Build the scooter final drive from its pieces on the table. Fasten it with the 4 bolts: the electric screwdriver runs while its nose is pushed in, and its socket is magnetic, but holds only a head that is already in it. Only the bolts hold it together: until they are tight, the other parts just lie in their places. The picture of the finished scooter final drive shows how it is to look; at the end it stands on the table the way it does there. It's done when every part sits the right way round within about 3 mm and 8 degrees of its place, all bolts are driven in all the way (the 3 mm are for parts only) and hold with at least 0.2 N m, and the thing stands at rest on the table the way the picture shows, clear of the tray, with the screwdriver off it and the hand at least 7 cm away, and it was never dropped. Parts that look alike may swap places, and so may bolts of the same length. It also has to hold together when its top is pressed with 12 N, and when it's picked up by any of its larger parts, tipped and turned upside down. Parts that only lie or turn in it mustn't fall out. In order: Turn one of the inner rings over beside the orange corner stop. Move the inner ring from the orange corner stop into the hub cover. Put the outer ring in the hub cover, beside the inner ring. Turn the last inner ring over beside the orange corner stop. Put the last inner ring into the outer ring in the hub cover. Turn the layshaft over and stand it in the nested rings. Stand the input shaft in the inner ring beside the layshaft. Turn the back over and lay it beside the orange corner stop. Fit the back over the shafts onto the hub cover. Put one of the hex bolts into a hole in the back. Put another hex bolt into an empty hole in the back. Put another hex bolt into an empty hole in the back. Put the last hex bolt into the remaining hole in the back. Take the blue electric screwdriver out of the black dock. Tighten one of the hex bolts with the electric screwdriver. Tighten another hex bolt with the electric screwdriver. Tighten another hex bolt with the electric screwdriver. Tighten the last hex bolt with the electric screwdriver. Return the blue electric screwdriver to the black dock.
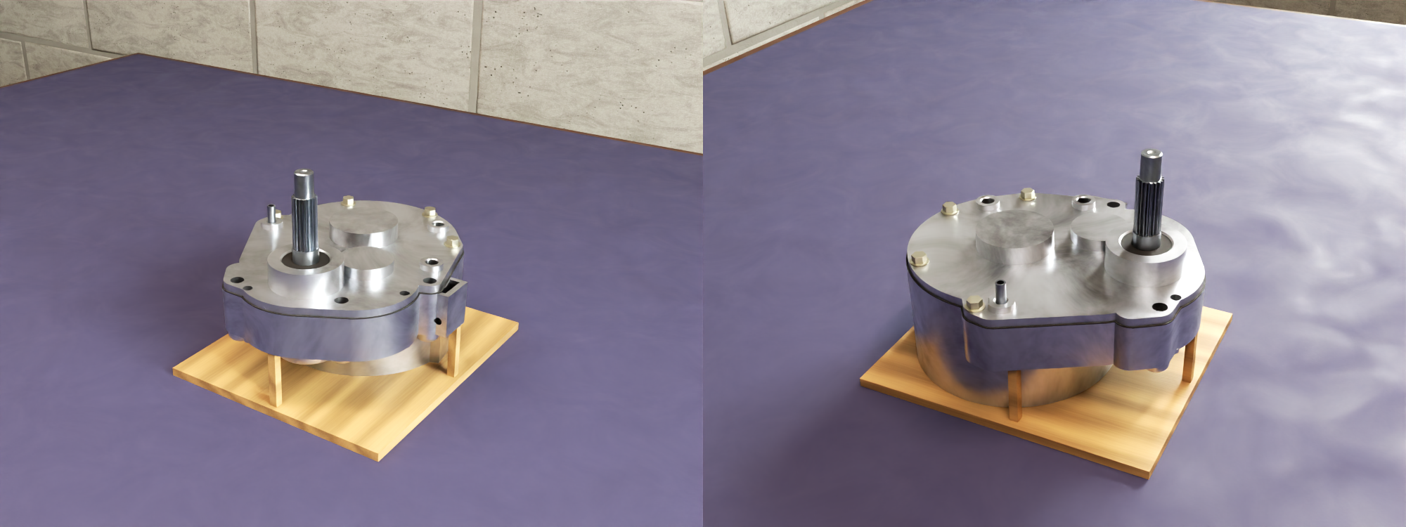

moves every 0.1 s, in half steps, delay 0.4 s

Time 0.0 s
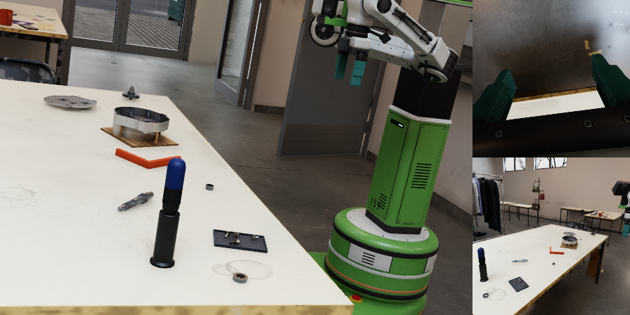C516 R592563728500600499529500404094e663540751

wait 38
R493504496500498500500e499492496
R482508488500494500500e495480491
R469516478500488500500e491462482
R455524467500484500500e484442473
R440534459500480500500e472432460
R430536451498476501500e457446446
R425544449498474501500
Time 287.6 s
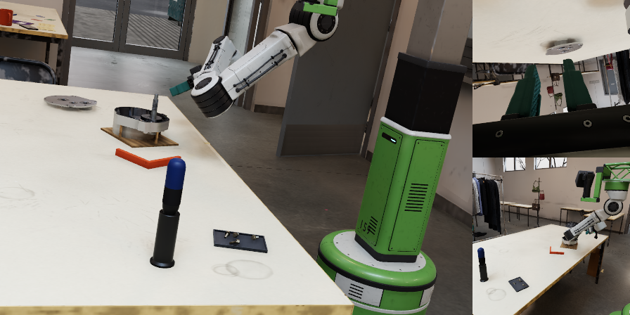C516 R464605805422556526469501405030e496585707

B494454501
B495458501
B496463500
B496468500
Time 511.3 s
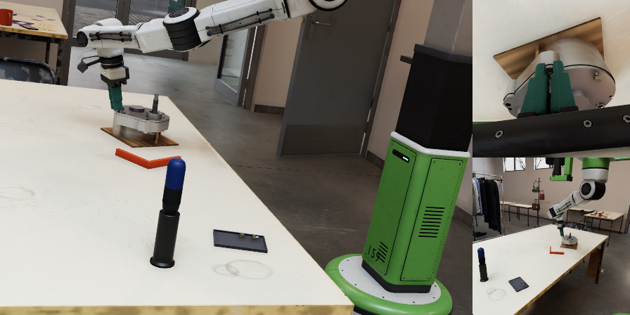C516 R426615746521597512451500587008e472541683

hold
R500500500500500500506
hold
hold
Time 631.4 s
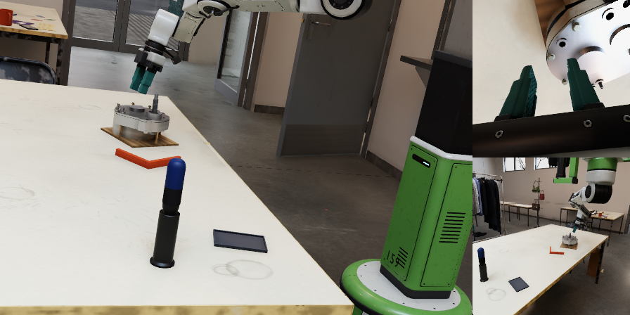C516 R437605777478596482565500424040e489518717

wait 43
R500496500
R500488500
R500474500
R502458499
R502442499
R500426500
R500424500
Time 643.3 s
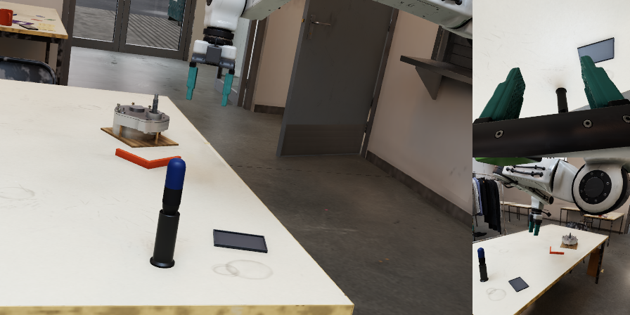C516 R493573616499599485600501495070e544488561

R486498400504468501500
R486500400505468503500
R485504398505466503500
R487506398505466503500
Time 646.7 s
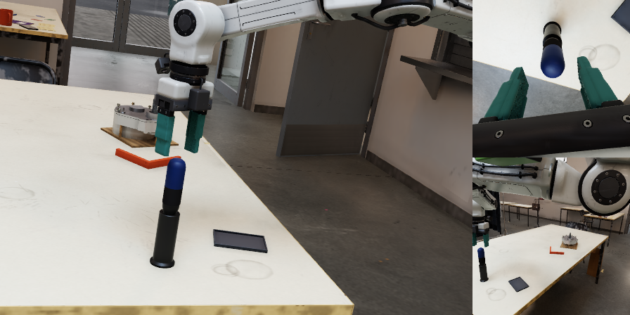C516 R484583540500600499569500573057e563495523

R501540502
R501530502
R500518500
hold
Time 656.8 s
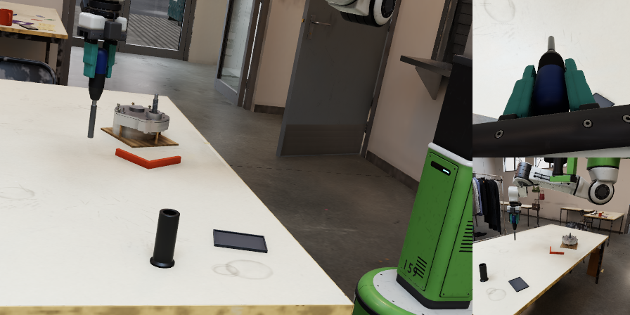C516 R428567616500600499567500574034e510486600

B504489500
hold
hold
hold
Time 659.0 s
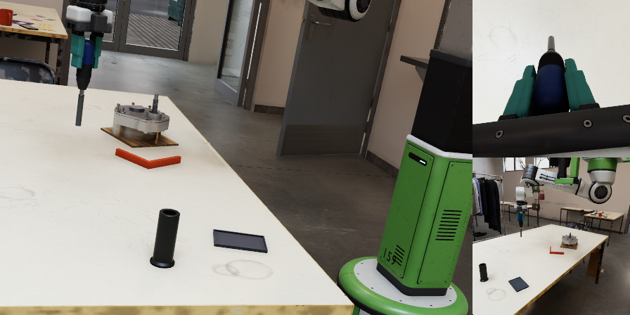C516 R421566634500600499569500572034e501484612

R521490609500512500500
R521492610500512500500
R521494610502514499500
R519494611502514499500
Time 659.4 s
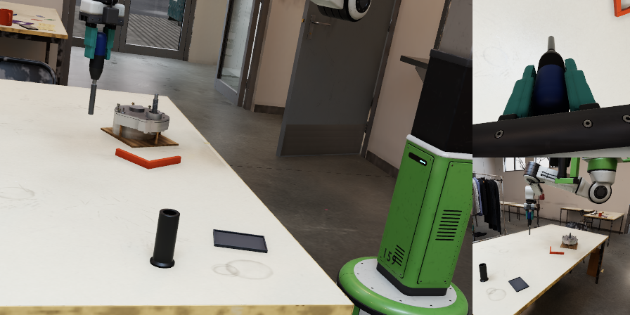C516 R425563652500600499574501567034e499481615

R517494610500512500500
R517492612500512500500
R519492609500512500500
R520494607500514500500
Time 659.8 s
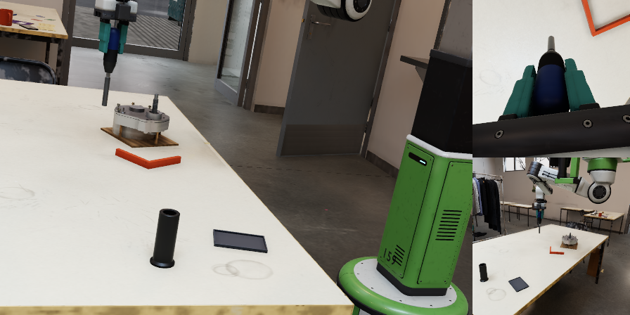C516 R429562678500600500581500559034e493478625

R520496607500514500500
R518498607500512500500
R517502610500512500500
R517506610502512499500
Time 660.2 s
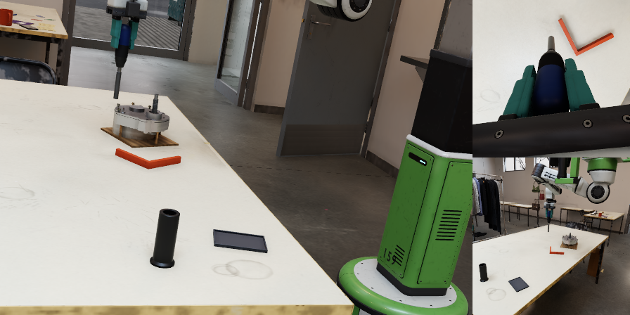C516 R433561701500600499586501551034e486478637

R519510609502512499500
R519512609500512500500
R521514609500514500500
R521516609500514500500
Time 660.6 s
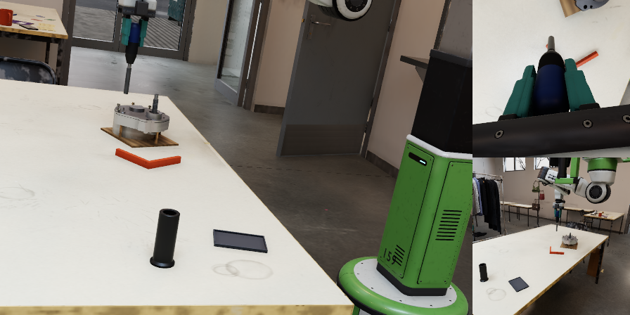C516 R436561721500600499590501544034e481479649

R519520605501512502500
R519528603501512502500
R517536595501510502500
R513538582500510500500
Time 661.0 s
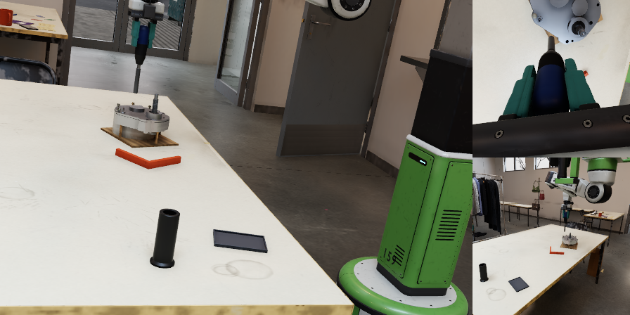C516 R440565746500600499594500534034e476485671

R510534564500508500500
R506524542
R505512526502502501500
hold
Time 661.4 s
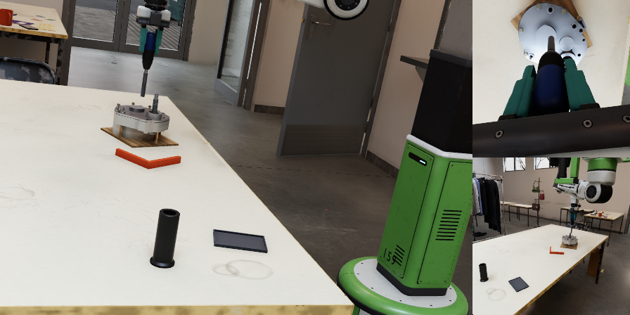C516 R444573766500600499596501527034e477492690

R501498502500502500500
R500498500
hold
hold
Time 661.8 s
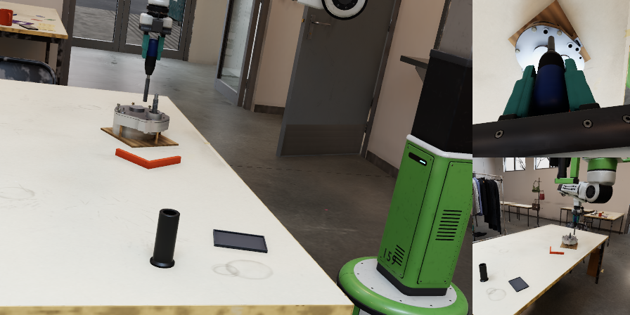C516 R445576772499600500597501525034e477496695

hold
hold
hold
hold
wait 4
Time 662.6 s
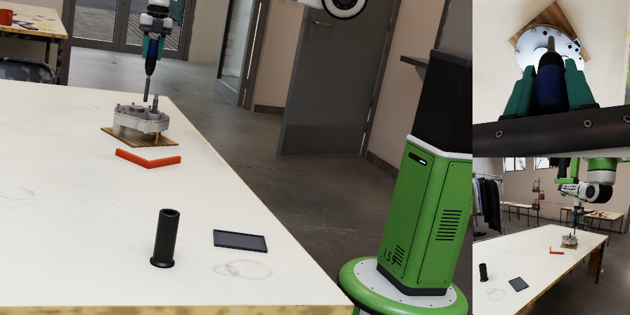C516 R445576773500600499597501524034e477496696

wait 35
R502496501
R505498503
R507500502
R509500502
R509500504
R510500505
R510502505
R509502504
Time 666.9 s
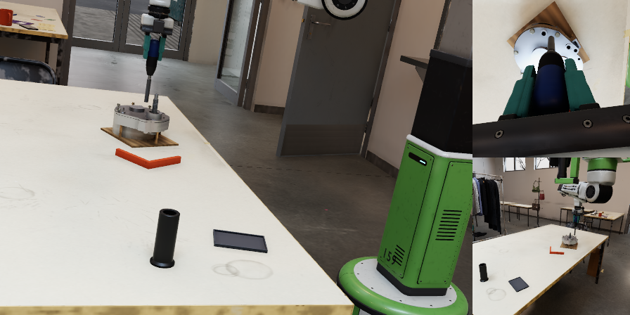C516 R446577773500600499597501524034e477496696

R509504504
R507504502
R502504501
R500504500
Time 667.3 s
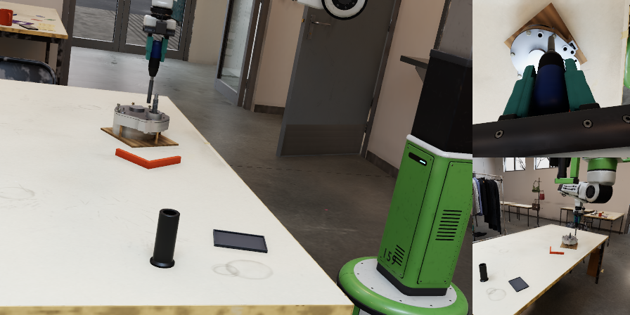C516 R448578774499600499597501524034e478496696

R502504499
R502504499
R500502500
R500498500
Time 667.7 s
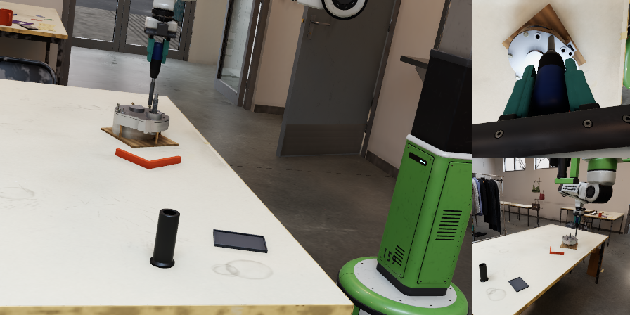C516 R449579774499600499597501524034e478497697

hold
hold
hold
hold
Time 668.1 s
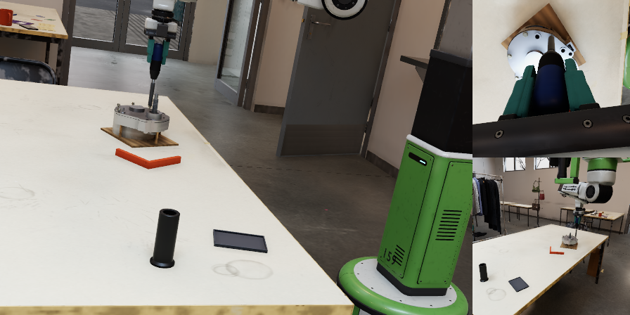C516 R449579774500600499597500524034e478497697

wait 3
R500500500
R500504500
R500506500
R501508502
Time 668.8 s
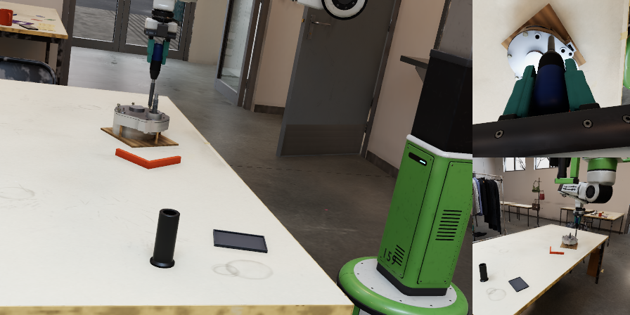C516 R449579774500600499597500524034e478497697

hold
hold
R500506500
hold
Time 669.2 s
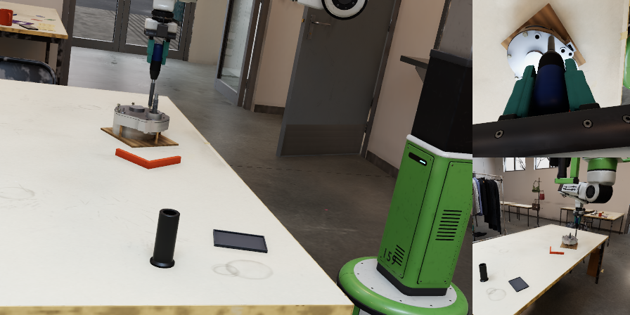C516 R449580774500600499597500524034e478497697

R500506500500500500500
hold
R500506500
hold
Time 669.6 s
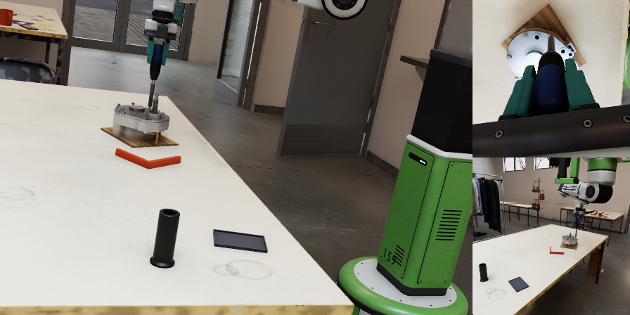C516 R449580774500600499597500524034e478498697

R502506499
R502506499
hold
R502506501
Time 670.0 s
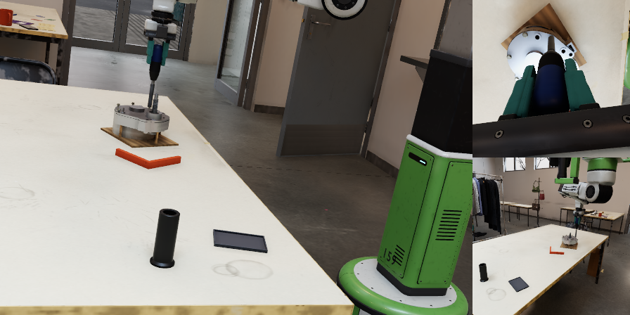C516 R448581774499600499597501524034e478498697

R502506501
hold
R502506499
R502508499
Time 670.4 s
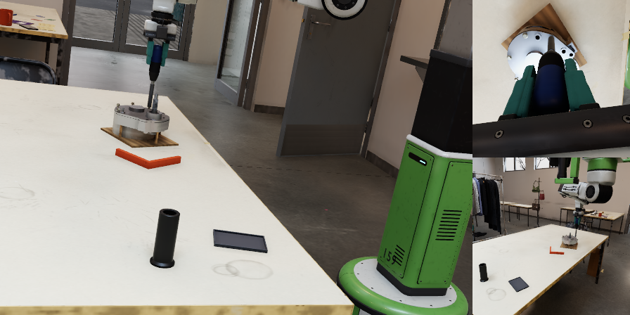C516 R448581774499600499597501524034e478498697

hold
R502506501
hold
hold
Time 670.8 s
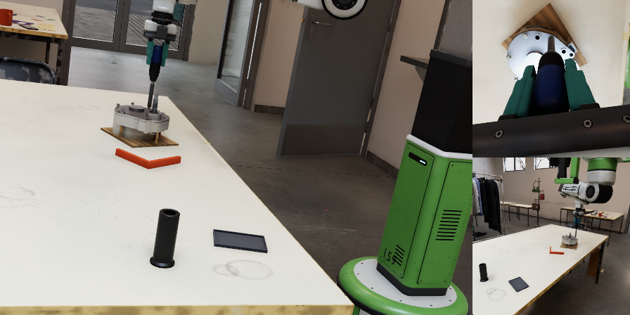C516 R448581774499600499597501524034e478498697

R502506499
hold
R502506501
R502506501
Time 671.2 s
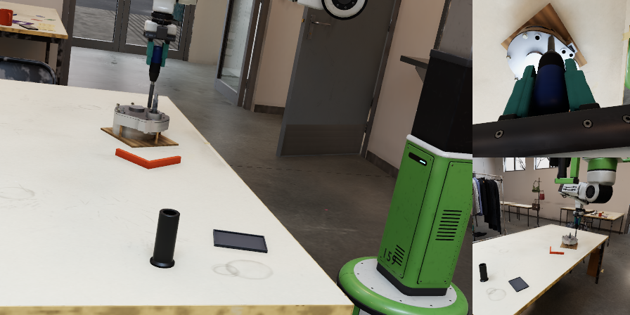C516 R448581774499600499597501524034e478498697

hold
R502506499
hold
R502508501
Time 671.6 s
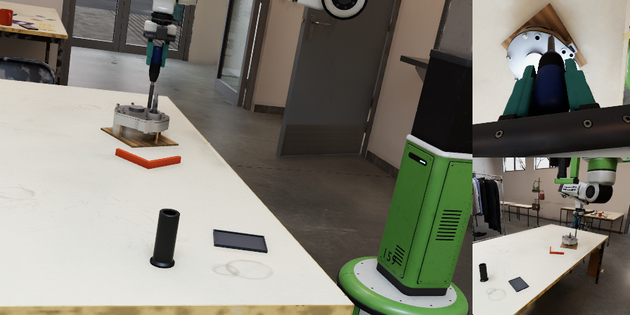C516 R448582774499600499597501524034e478498697

hold
hold
hold
hold
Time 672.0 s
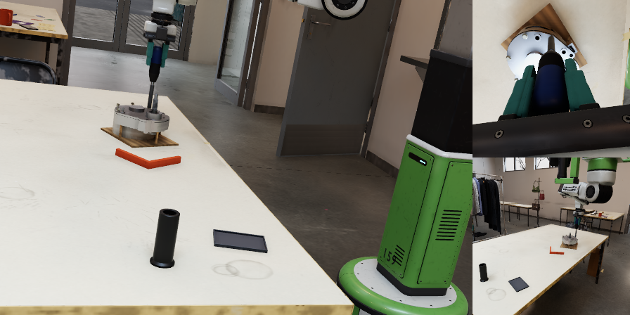C516 R448582774499600499597501524034e478499697

hold
R502506499
hold
R502506501
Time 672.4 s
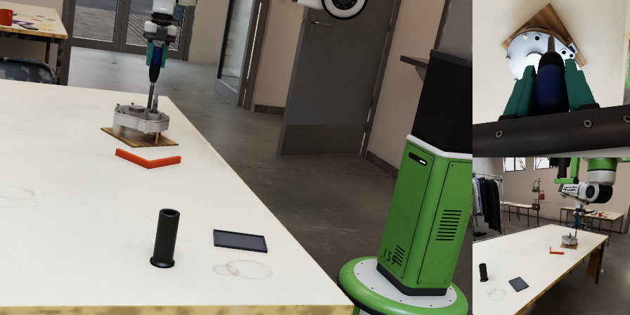C516 R448582774499600499597501524034e478499697

R502506501
hold
hold
R502506501
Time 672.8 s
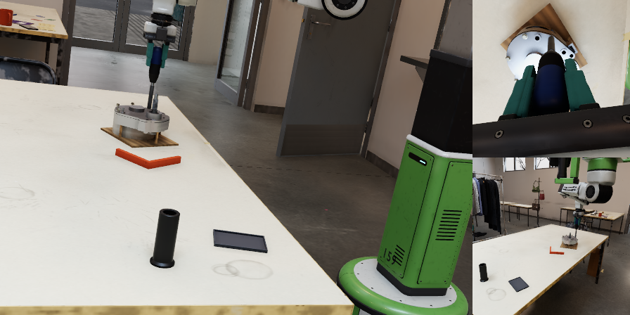C516 R448582774499600499597501524034e478499697

R502508501
hold
hold
hold
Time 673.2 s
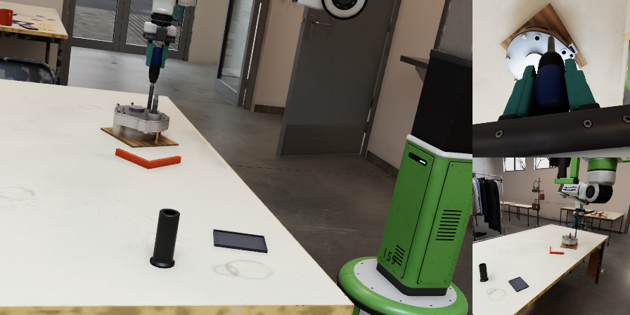C516 R448582774500600499597501525034e478499697

hold
hold
hold
hold
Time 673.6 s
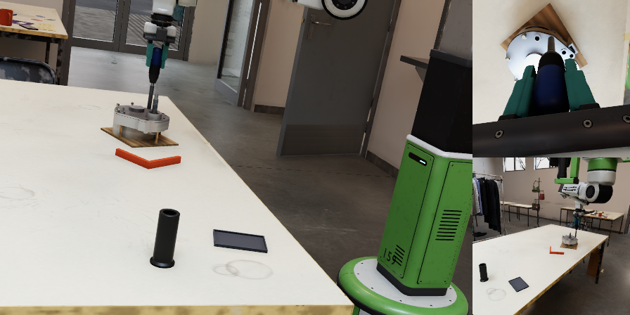C516 R448583774499600499597501524034e478499698

hold
R502508501
hold
hold
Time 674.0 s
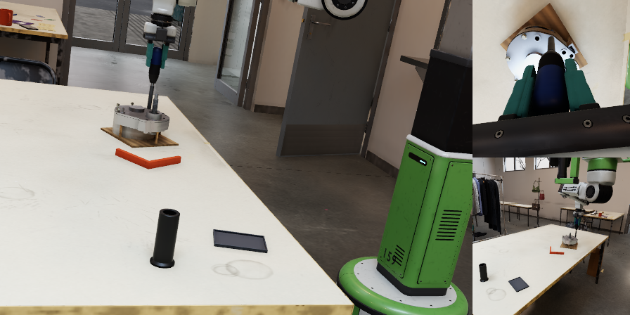C516 R448583774499600499597501524034e478499698

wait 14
Re497524490
hold
hold
R502504499
hold
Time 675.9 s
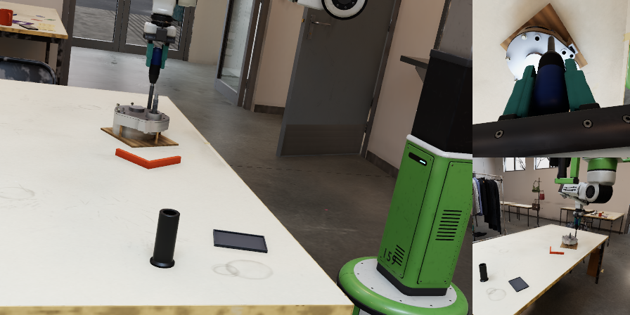C516 R448583774499600499597501524034e478500697

R502500501
R502496501
R501488502
R500482500
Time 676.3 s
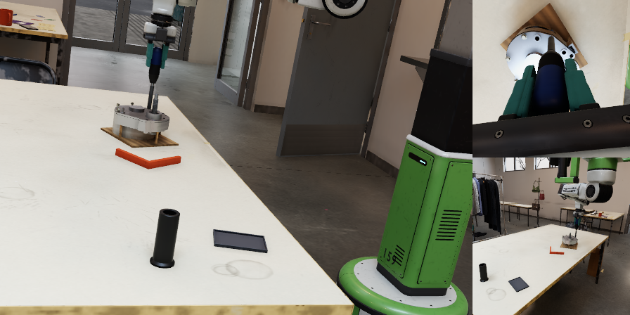C516 R448582774499600499597501524034e477501697

R496470495
R491466484
R479474464
R469482449
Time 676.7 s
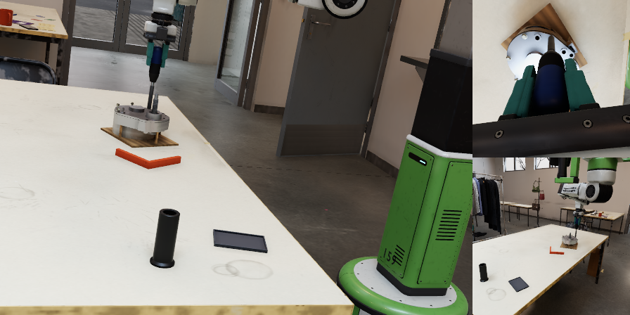C516 R448582774499600499597501524034e477500696

R456490432
R450498421
R453502422
R460502432
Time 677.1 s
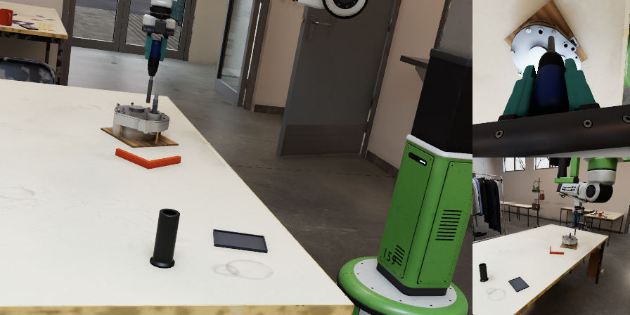C516 R446576771500600499597500524034e477498693

R471500450
R482500466
R491498484
hold
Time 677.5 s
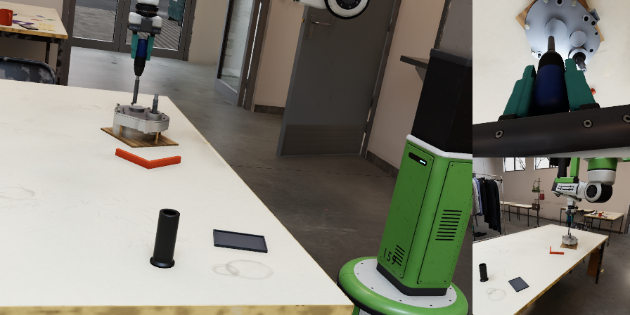C516 R436576754500600499597500524034e475497679

hold
hold
hold
hold
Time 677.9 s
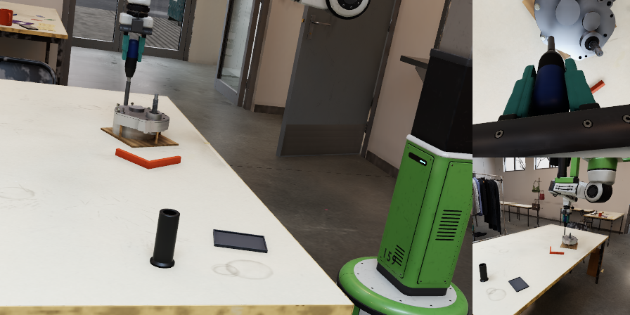C516 R432576748500600499597500524034e475497676

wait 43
R498498499
R496498499
R494500500
R492500500
R491500498
R491500498
R491502498
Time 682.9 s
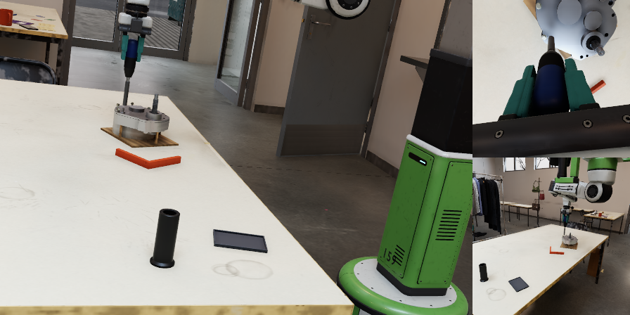C516 R432576748500600499597500524034e475497676

R491504498
R494504500
R496504501
R496504499
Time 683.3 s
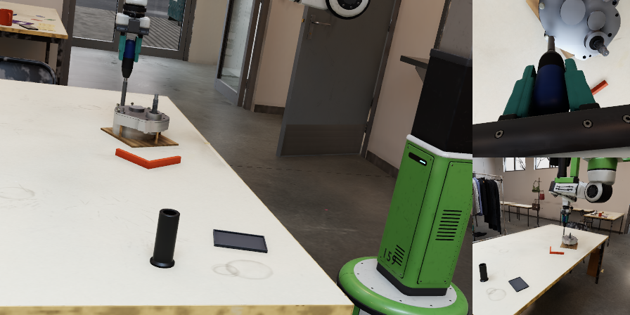C516 R430577747500600499597500524034e475498677

R498504499
R498502501
R500502500
R500502500
